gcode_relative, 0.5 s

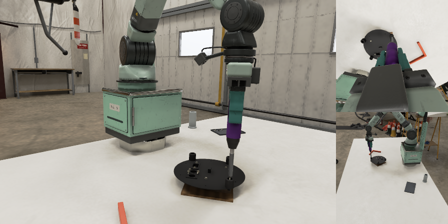R 488 -84 977, 0 -1 -100, 61 -80 1, 33. Camera 806 -572 1091, -74 65 -19, 66 75 2

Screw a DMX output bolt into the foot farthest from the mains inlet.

G91 G1 X-0.1 Y0.3 Z-9.5 A0.0 B0.0 C0.0 S0.0
